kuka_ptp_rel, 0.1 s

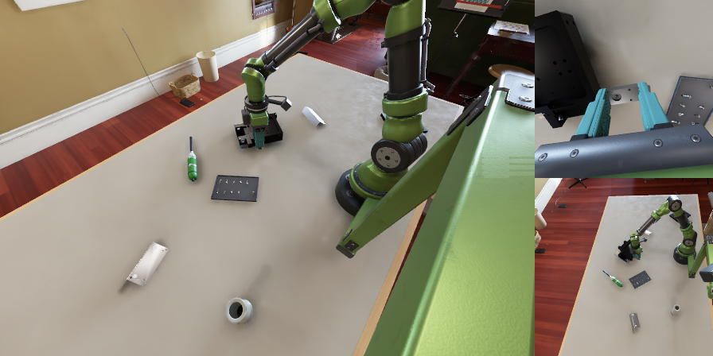R joints 12 24 30 112 -30 57 -43, 374 84 86, 0 0 -100, -80 60 0, 39. Camera 28 444 537, 38 -45 -81, -76 -65 0

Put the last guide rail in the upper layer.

PTP_REL {A1 2.30, A2 2.36, A3 0.71, A4 -3.43, A5 -1.63, A6 1.77, A7 -3.01}
GRIP(29.4)
